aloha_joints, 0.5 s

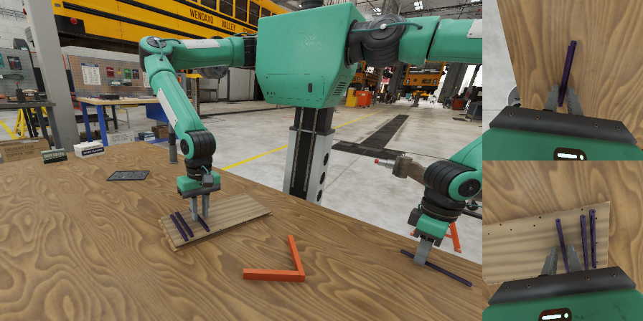R joints 83 14 -126 90 -99 52 7, 532 -43 797, 1 1 -100, 96 -28 1, 22. L joints 24 87 -83 120 -131 45 131, 261 469 774, 0 0 -100, 99 -17 0, 18. Torso joints 731. Base. Camera 883 384 1155, -74 -59 -33, -64 77 4
[0.425, 1.521, -1.441, 2.087, -2.292, 0.777, 2.279, 0.17, 1.455, 0.243, -2.202, 1.564, -1.729, 0.908, 0.127, 0.20, 0.731, 0.000, 0.000, 0.000]

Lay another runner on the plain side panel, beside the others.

[0.423, 1.514, -1.442, 2.076, -2.292, 0.772, 2.277, 0.09, 1.533, 0.275, -2.165, 1.648, -1.686, 0.968, 0.134, 0.26, 0.731, 0.000, 0.000, 0.000]
